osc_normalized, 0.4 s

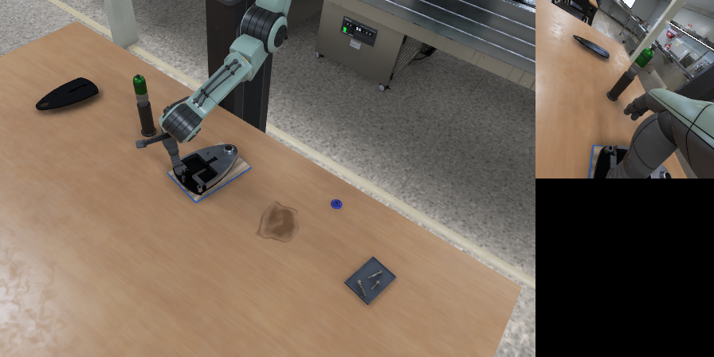R 19 -455 92, -3 3 -100, -82 57 4, 115, tips 19 -13 147, 31 125 149, 8 125 150, -13 49 79. Base. Camera 685 -985 998, -35 53 -77, 79 61 7

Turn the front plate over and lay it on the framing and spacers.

[-0.012, -0.023, 0.012, -0.017, -0.167, 0.238, -1.00, 0.000, 0.000, 0.000, 0.000, 0.000, 0.000, 0.000, 0.000, 0.000, 0.000, 0.000, 0.000, 0.000, 0.000, 0.000]
